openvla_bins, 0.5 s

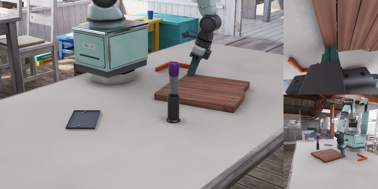R 214 -100 1832, -29 85 44, -40 31 -86, 6. Camera 583, -1 -94 -34

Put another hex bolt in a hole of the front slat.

128 128 128 129 128 128 57
